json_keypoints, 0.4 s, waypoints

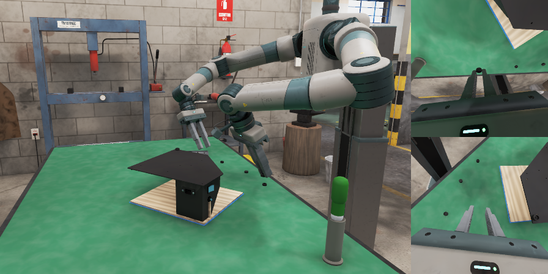R 557 -18 114, -37 38 -85, 71 71 0, 36. L 374 407 146, -43 -18 -89, 39 -92 0, 17. Base. Camera 579 1355 486, -2 -97 -24, -100 2 0
{"right": {"points": [601.5, -63.6, 215.9, 536.9, -38.0, 114.1, 576.4, 1.3, 114.2]}, "left": {"points": [424.7, 429.1, 252.2, 381.0, 390.6, 145.7, 366.5, 424.3, 145.8]}, "base": [0.0, 0.0, 0.000]}

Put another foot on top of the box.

{"right": {"points": [534.8, -138.5, 162.6, 464.3, -127.9, 62.2, 493.9, -80.7, 61.9]}, "left": {"points": [524.2, 420.8, 275.2, 499.7, 361.1, 172.9, 475.5, 379.0, 172.7]}, "base": [0.0, 0.1, 0.000]}
